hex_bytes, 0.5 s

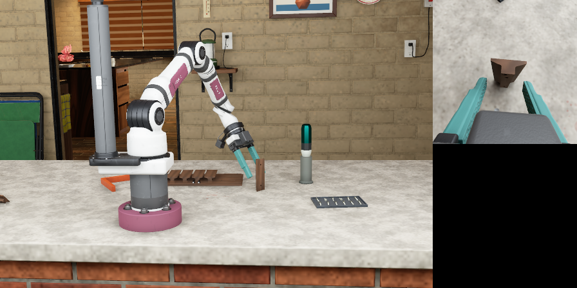R 117 430 1806, 40 82 -41, -72 0 -70, 52. Camera 487, 0 18 98, 100 2 0

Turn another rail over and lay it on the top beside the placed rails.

82A7FB80B7FD6D47FC5AA
